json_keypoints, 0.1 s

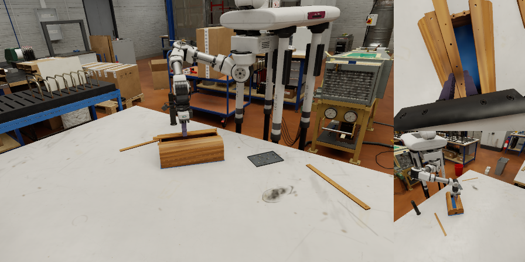R 641 36 142, 0 -1 -100, -40 -92 1, 21. Base. Camera 1156 1006 661, -47 -77 -42, -84 54 -5
{"arm": {"points": [641.1, 37.1, 261.7, 649.4, 55.1, 141.6, 633.1, 17.6, 141.8]}, "base": [0.0, 0.0, 0.000]}

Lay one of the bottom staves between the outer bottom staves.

{"arm": {"points": [627.3, 47.0, 254.3, 634.5, 63.4, 134.2, 619.7, 29.4, 134.4]}}
